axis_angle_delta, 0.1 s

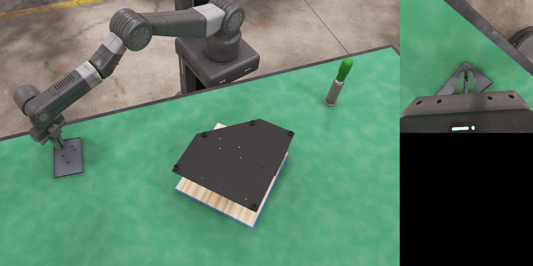R 148 -744 16, 10 5 -99, -43 90 0, 6. Camera 996 -699 1057, -49 31 -81, 53 85 0

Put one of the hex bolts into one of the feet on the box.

position: 0.0 0.0 0.1; rotation: 0.78 -0.59 -0.20 0.1; gripper: 0.5
